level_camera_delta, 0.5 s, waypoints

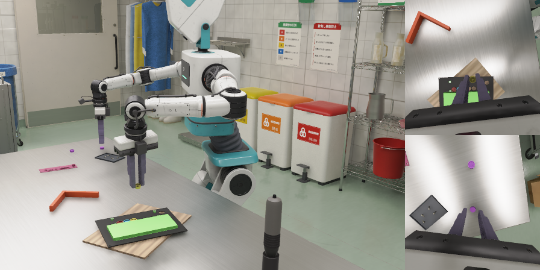R -479 595 2026, 0 100 0, -20 0 98, 34. L -204 527 1318, -3 99 17, 84 -6 54, 20. Base. Camera 1400, 0 27 96, 100 -1 0

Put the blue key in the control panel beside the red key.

R500500500500500500501 L516552440481515498494
